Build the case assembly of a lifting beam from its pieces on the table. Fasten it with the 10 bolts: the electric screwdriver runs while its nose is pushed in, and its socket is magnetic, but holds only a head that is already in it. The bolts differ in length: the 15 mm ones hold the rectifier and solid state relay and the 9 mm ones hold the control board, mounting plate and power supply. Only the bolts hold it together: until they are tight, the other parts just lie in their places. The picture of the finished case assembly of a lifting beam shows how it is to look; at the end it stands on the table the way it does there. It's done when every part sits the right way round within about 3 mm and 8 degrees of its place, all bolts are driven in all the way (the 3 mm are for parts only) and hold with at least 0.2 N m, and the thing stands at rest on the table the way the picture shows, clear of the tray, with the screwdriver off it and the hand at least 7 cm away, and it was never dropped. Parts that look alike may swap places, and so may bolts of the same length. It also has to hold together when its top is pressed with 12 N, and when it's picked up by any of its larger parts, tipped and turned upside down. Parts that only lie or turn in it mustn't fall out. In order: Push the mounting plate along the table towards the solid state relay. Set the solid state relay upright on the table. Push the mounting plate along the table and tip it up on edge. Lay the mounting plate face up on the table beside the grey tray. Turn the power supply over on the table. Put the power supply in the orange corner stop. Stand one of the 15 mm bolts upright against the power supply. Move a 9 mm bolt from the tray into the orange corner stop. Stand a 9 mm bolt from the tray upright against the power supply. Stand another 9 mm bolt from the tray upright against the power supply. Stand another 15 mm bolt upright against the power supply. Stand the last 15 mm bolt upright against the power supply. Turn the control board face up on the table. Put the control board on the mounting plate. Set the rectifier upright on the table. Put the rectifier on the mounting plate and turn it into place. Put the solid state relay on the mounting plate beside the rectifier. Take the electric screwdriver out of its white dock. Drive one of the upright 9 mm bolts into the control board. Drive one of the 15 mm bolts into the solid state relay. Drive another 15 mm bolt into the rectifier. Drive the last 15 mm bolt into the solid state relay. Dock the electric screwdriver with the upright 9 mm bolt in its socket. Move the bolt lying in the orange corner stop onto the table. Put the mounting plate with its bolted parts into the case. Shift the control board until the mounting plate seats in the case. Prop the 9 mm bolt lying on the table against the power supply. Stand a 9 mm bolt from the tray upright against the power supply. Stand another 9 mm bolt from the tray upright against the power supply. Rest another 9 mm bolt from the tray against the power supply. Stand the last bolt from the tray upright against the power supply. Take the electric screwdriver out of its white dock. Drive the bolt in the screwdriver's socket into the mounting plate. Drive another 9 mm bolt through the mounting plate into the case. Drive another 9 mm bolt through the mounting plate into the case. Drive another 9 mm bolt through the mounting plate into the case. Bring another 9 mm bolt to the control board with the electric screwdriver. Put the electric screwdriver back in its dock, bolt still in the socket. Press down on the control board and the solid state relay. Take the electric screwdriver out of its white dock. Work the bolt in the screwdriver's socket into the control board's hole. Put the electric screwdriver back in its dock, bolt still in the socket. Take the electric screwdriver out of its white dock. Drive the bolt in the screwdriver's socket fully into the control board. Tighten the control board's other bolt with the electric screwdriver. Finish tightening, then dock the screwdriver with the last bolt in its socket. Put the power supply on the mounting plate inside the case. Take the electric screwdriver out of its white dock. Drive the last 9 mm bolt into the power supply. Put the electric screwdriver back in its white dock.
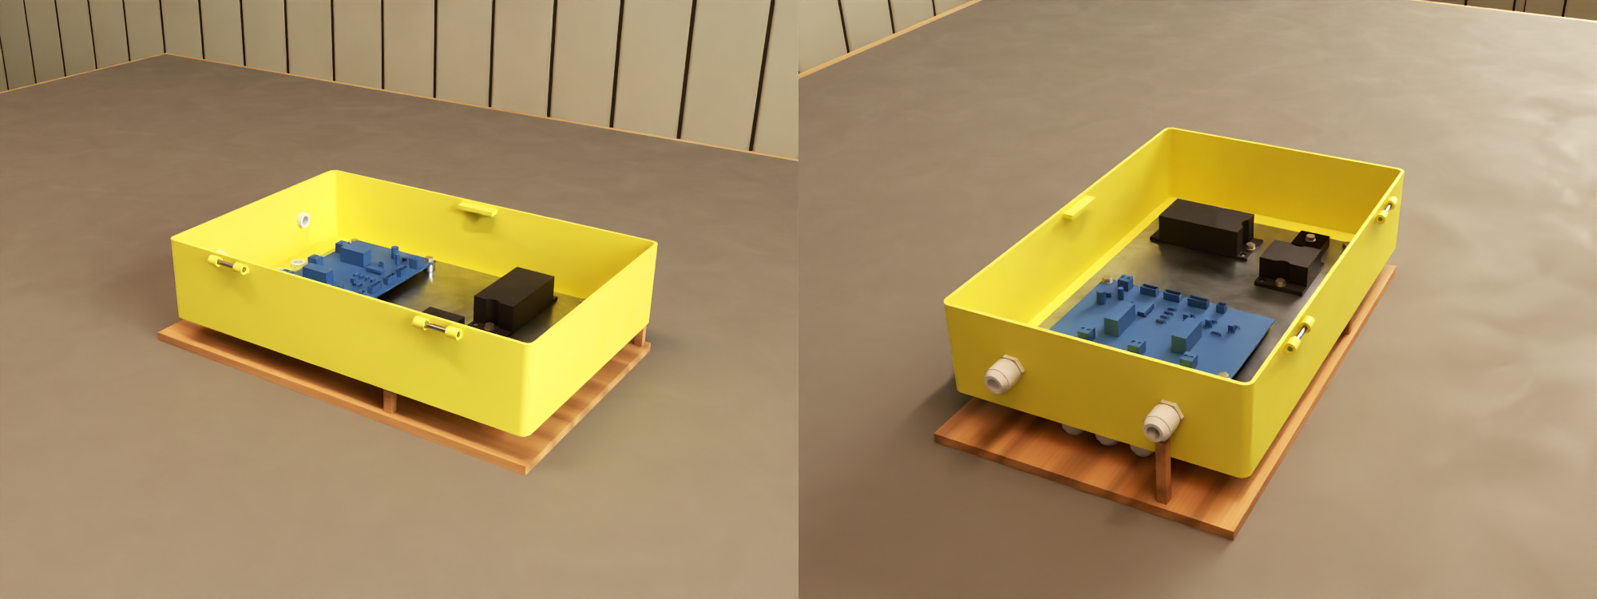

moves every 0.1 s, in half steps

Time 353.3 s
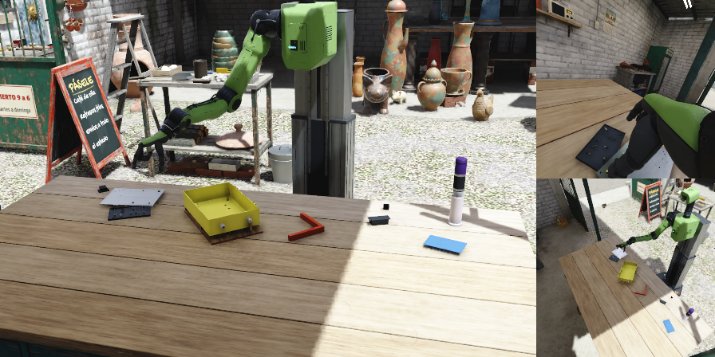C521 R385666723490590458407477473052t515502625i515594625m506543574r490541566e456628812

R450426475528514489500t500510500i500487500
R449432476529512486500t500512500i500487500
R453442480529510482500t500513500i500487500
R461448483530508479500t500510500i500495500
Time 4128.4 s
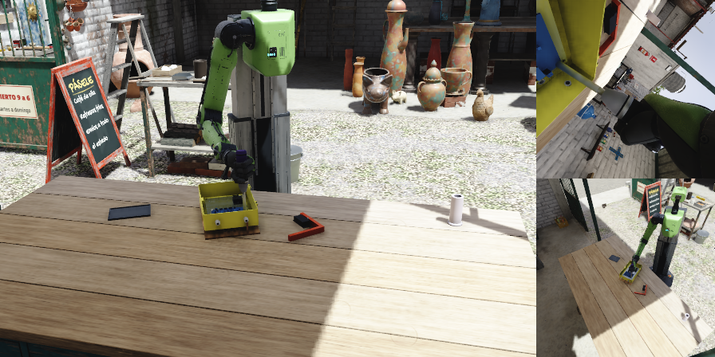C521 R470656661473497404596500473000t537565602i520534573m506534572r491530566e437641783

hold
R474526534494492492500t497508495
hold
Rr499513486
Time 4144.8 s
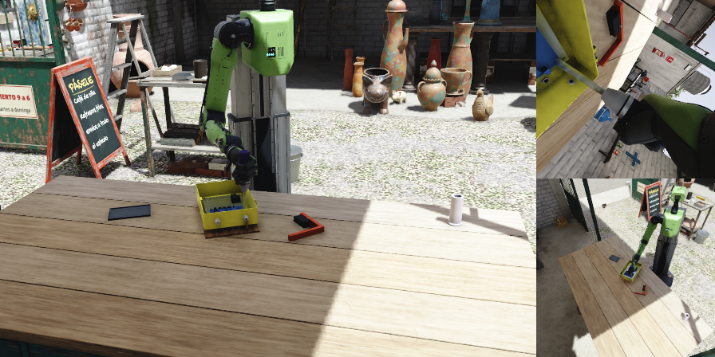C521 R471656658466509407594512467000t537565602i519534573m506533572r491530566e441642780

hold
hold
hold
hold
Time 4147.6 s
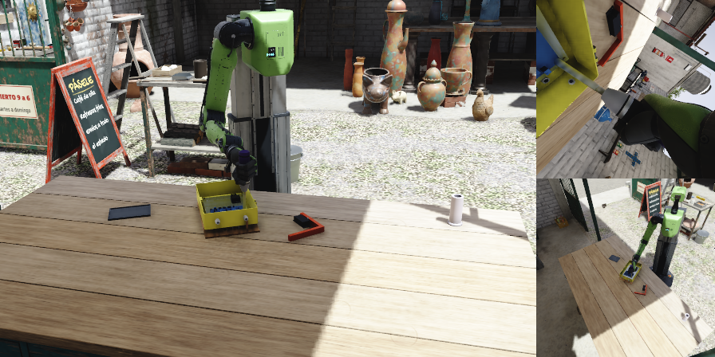C521 R471656658466509407594512467000t537565602i519534573m506533572r491530566e441642779

hold
hold
hold
hold
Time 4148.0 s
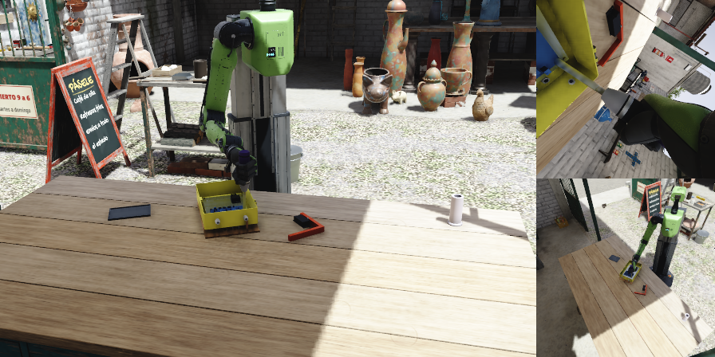C521 R471656658466509407594512467000t537565602i519534573m506533571r491530566e441642779

hold
hold
hold
hold
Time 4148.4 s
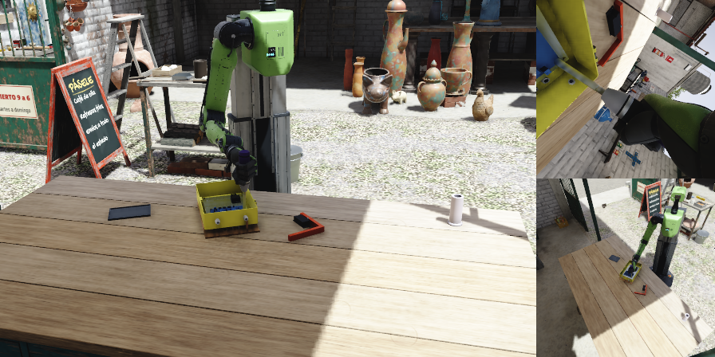C521 R471656658466509407594512467000t537565602i519534573m506533571r491530566e441642779

Rm500511484
hold
hold
hold
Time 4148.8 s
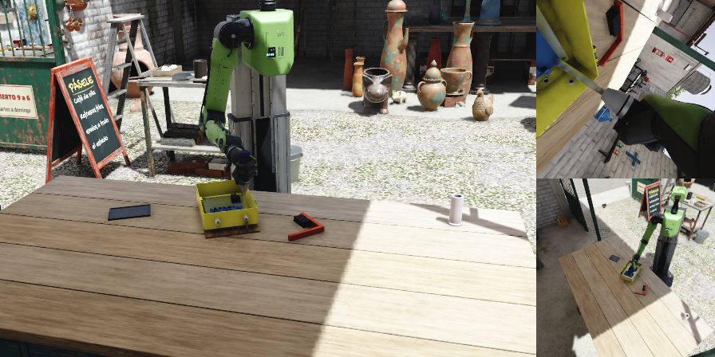C521 R471656658466509407594512467000t537565602i519534573m506533572r491530566e441642779

hold
hold
hold
hold
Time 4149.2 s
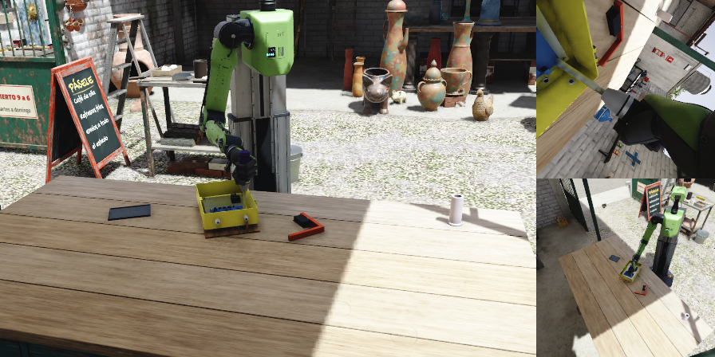C521 R471656658466509407594512467000t537565602i519534573m506533572r491530566e441642779

hold
Rm499511484
Rr499514489
hold
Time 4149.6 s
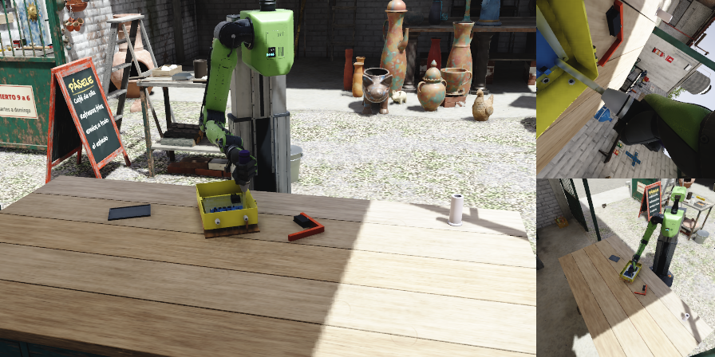C521 R471656658466509407594512467000t537565602i519534573m505533572r491530566e441642779

hold
hold
hold
Rm500511484
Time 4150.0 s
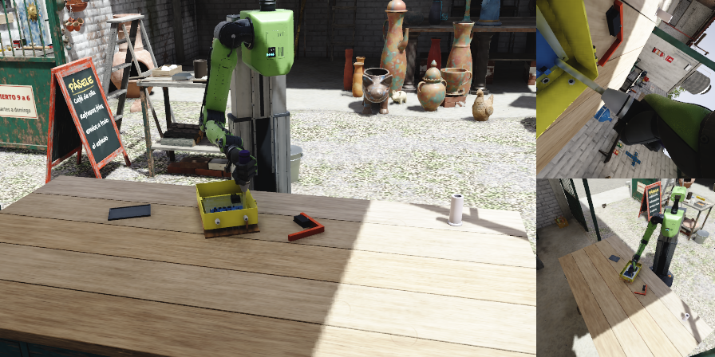C521 R471656658466509407594511467000t537565602i519534573m505533572r491530566e441642779

hold
hold
hold
R501500497498498496500
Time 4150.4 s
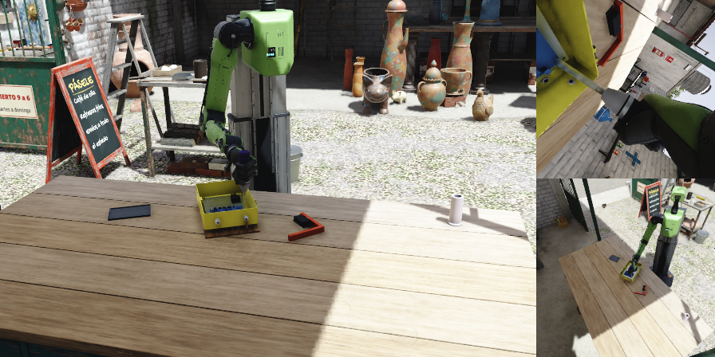C521 R471656658466509407594511467000t537565602i519534573m505533572r491530566e441642779

R504498503495496498500
R504500505493496499500m501512484
R502500504
R499502503498498496500
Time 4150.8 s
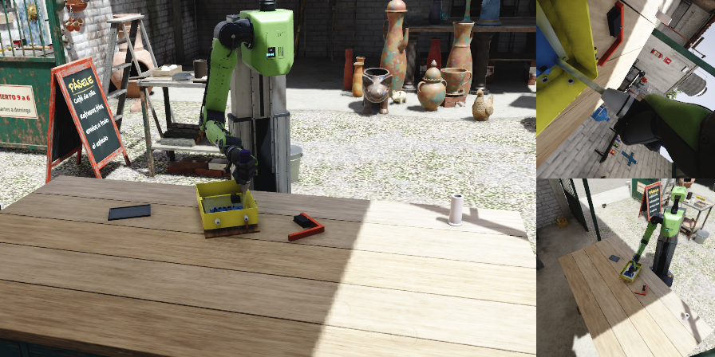C521 R471656659467506406594511468000t537565602i520534573m506533572r491530566e441642781

R497502504
R498502505r498514488
hold
hold
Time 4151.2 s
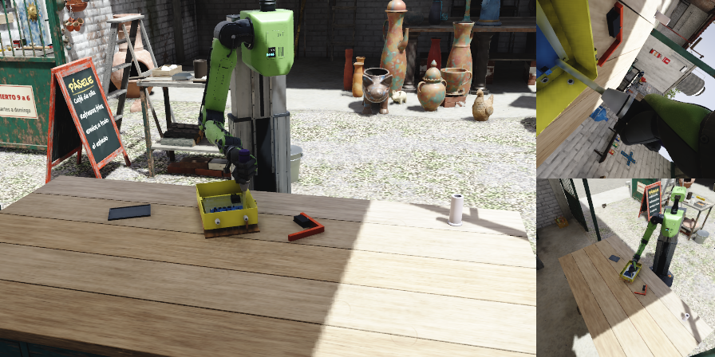C521 R471656660468505406594510468000t537565602i520534573m506533572r491530566e440642781

hold
R500502504m500512484
hold
hold
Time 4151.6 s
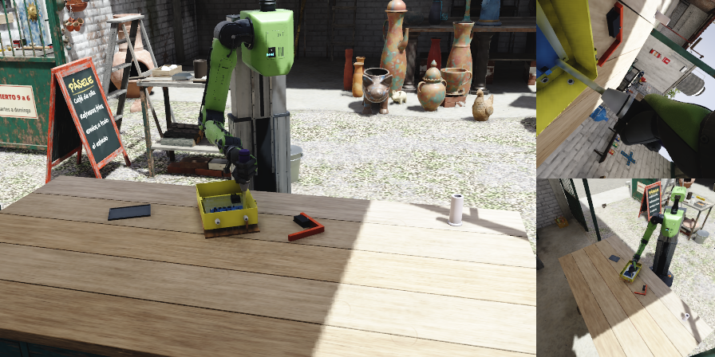C521 R471656660468505406594510468000t537565602i520534573m506533572r491530566e440642781

hold
hold
hold
hold
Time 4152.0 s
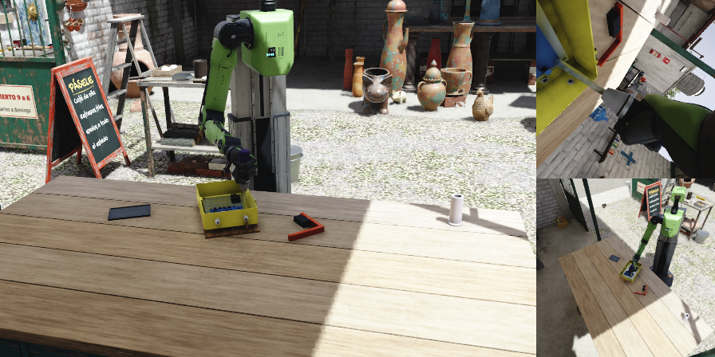C521 R471656660468505406594510468000t537565602i520534573m506533572r491530566e440642781

hold
hold
Rm499512485
hold
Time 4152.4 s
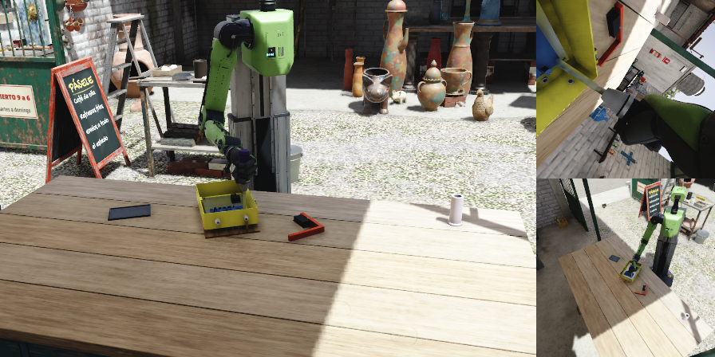C521 R471656660468505406594510468000t537565602i520534573m505533572r491530566e440642781

hold
Rt498506496r499514489
hold
hold
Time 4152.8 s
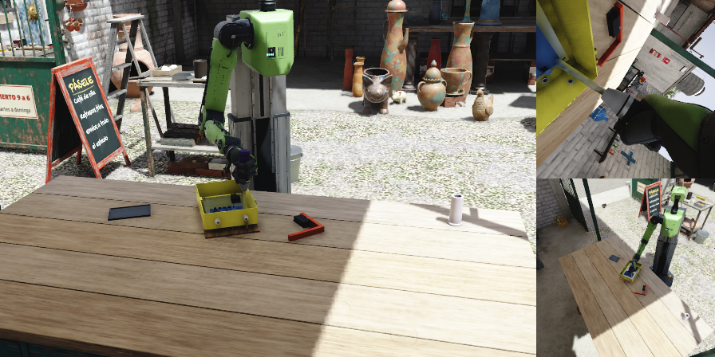C521 R471656660468505406594510468000t537565601i520534573m505534572r491530566e440642781

Rm500511484
hold
hold
Rt497506497
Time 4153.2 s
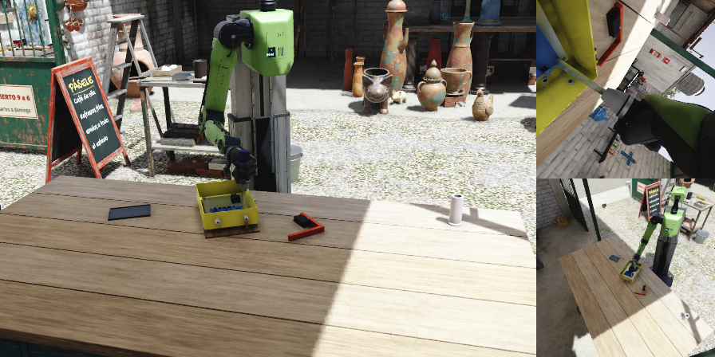C521 R471656660468505406594510468000t537565601i520534573m505534572r491530566e440642781

hold
hold
Rm501511484
Rt497506497
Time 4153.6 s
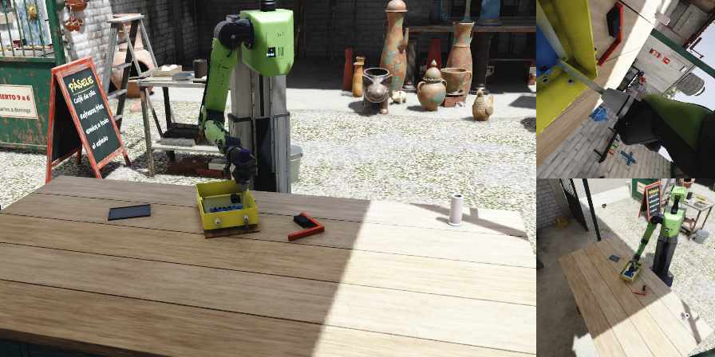C521 R471656660468505406594510468000t537565602i520534573m505534572r491530566e440642781

hold
hold
Rr499514488
hold
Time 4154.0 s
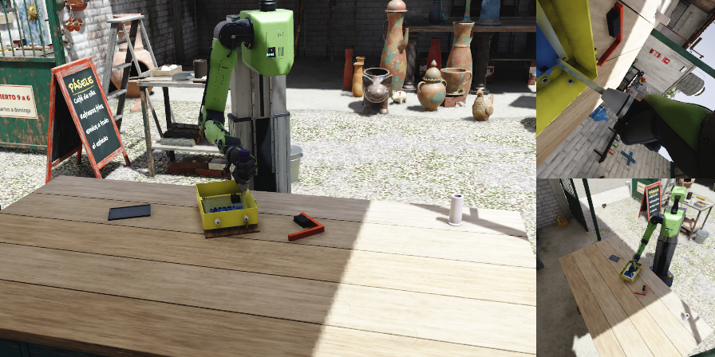C521 R471656660468505406594510468000t537565602i520534573m506534572r491530566e440642781

hold
Rm500511484
hold
hold
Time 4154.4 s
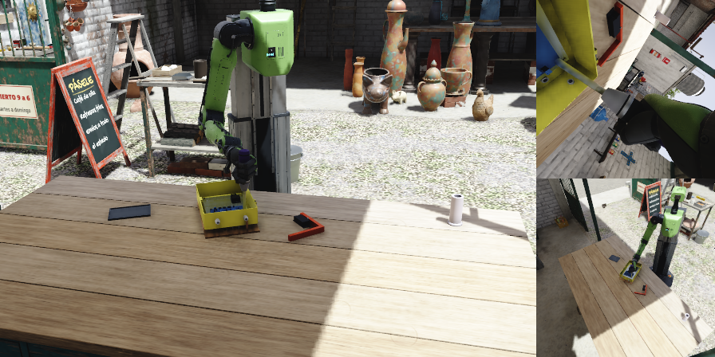C521 R471656660468505406594510468000t537565602i520534573m506533572r491530566e440642781

hold
hold
Rt497506496
hold
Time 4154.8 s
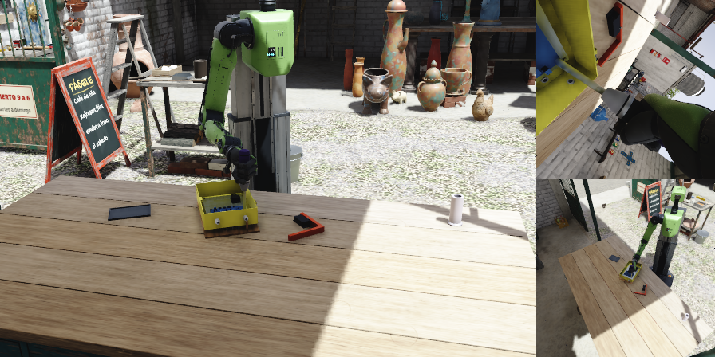C521 R471656660468505406594510468000t537565602i520534573m506533572r491530566e440642781

hold
Rr498514489
hold
Rm499511484
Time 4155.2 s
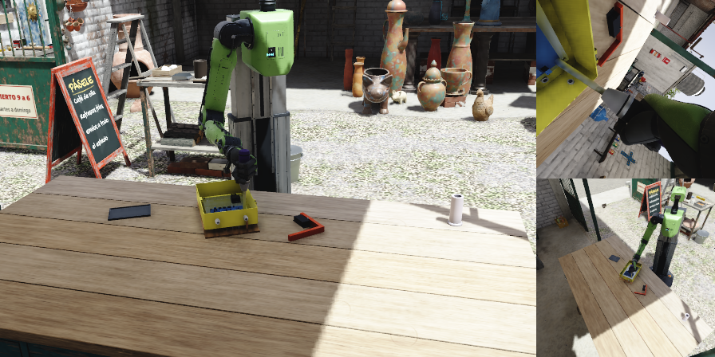C521 R471656660468505406594510468000t537565601i520534573m506533572r491530566e440642781

hold
hold
hold
hold
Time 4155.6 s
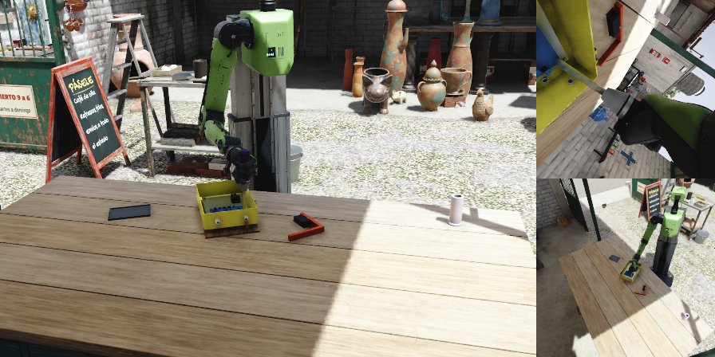C521 R471656660468505406594510468000t537565601i520534573m505533572r491530566e440642781

Rm500511484
hold
hold
hold
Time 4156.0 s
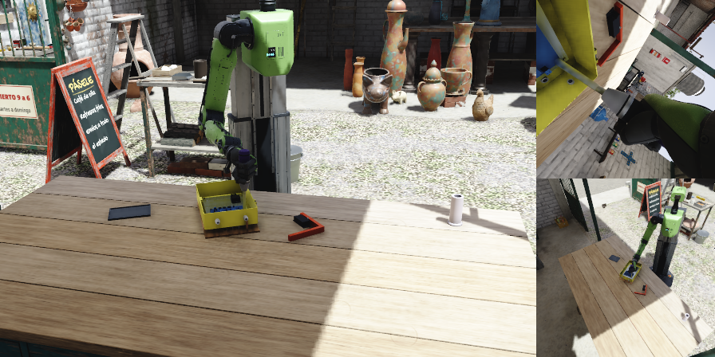C521 R471656660468505406594510468000t537565601i520534573m505533572r491530566e440642781

hold
hold
hold
Rm501511484
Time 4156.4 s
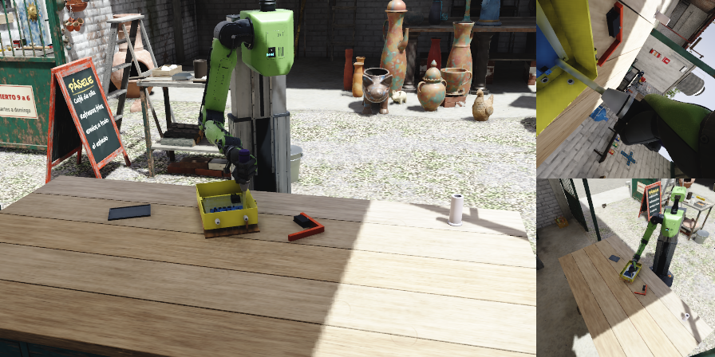C521 R471656660468505406594510468000t537565601i520534573m505533572r491530566e440642781

hold
hold
Rr499514488
hold
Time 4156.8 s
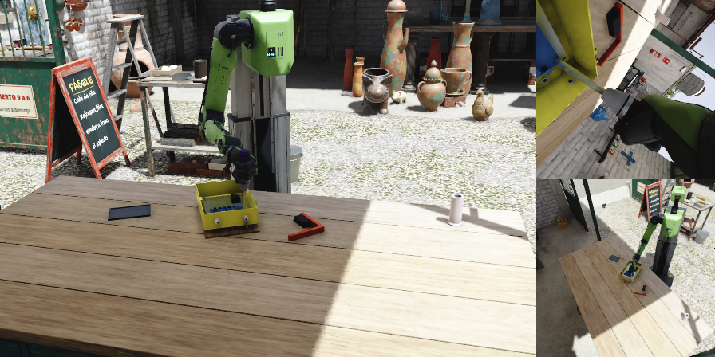C521 R471656660468505406594510468000t537565601i520534573m506533572r491530566e440642781

hold
hold
Rm500511484
hold
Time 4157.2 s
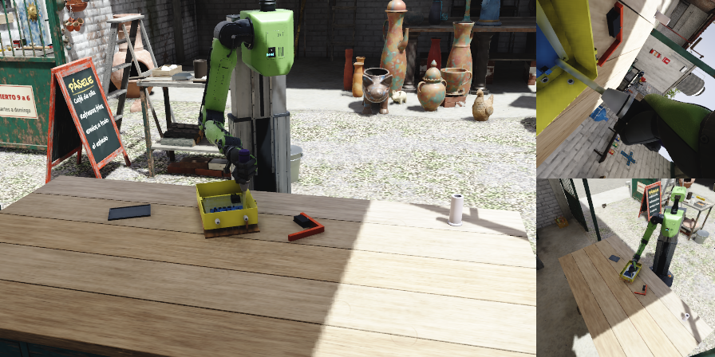C521 R471656660468505406594510468000t537565601i520534573m506533572r491530566e440642781

hold
hold
hold
hold
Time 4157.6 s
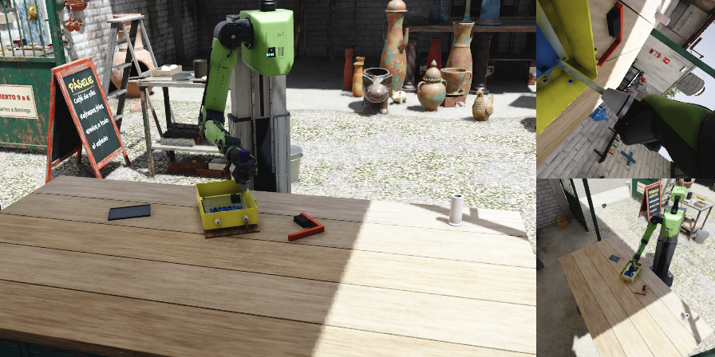C521 R471656660468505406594510468000t537565601i520534573m506533572r491530566e440642781

hold
hold
hold
Ri502511481r499514489
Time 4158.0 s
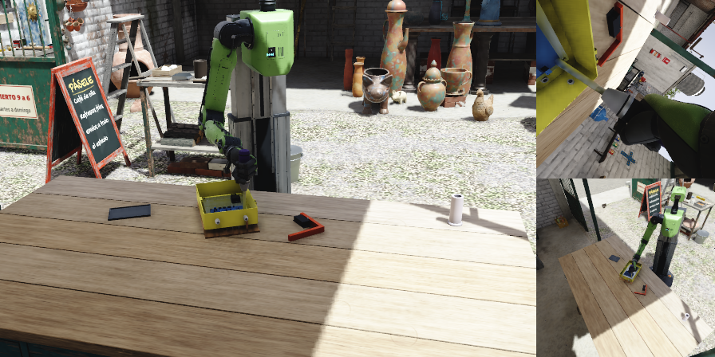C521 R471656660468505406594510468000t537565601i520534573m506533572r491530566e440642781

hold
hold
hold
hold
